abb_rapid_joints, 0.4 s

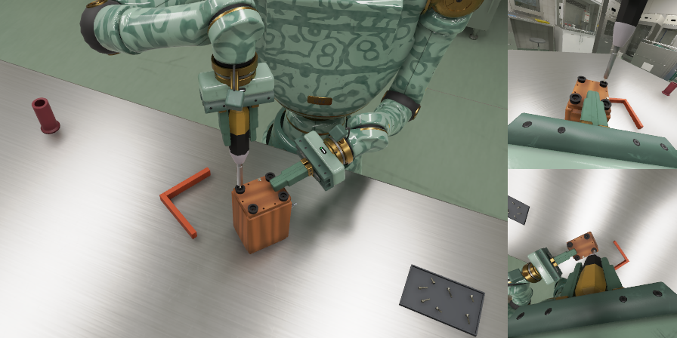R joints 104 34 -69 104 144 -136 99, 494 -138 308, 12 5 -99, 39 -92 0, 33. L joints 12 -5 -26 120 51 -63 164, 473 -69 157, 57 -80 -21, -81 -58 0, 0. Torso joints 260. Base. Camera 1066 -32 933, -62 -9 -78, -14 99 0
T_ROB_R: MoveAbsJ [104.0,33.9,-68.6,103.9,144.3,-136.4,98.7], vmax, fine, tool0;
T_ROB_R: g_MoveTo 33.4;
T_ROB_L: MoveAbsJ [11.9,-5.4,-25.9,119.8,50.9,-63.1,164.3], vmax, fine, tool0;
T_ROB_L: g_MoveTo 0.0;
Set_torso [259.7];
Set_base [0.0,0.0,0.0];

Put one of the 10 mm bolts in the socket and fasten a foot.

T_ROB_R: MoveAbsJ [103.0,34.0,-68.3,104.1,143.3,-135.9,98.1], vmax, fine, tool0;
T_ROB_R: g_MoveTo 0.0;
T_ROB_L: MoveAbsJ [12.0,-5.3,-26.0,118.6,50.2,-65.0,165.3], vmax, fine, tool0;
Set_torso [258.8];
Set_base [0.0,-0.2,0.0];
